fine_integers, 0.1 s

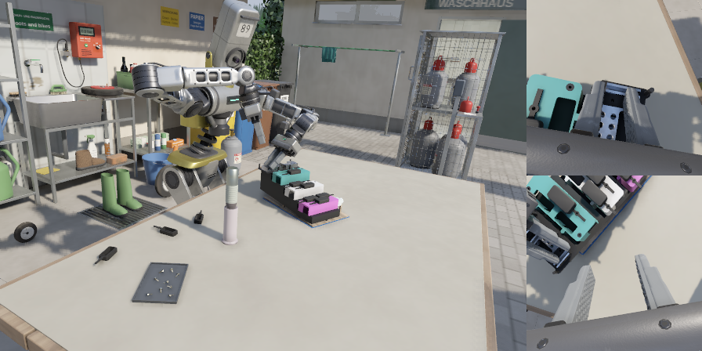R 384 -237 258, 29 17 -94, 50 -86 0, 45. L 363 -123 136, -30 -64 -71, -91 42 1, 22. Base. Camera 960 -1260 526, -46 83 -32, 86 50 7
38361,-23703,25829,-29070,-7823,-5052,4472,36321,-12302,13628,13128,-20360,5372,2192,0,0,0

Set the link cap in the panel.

38360,-23706,25829,-29068,-7821,-5054,4472,36226,-12335,13628,13130,-20360,5376,3692,-6,1,0
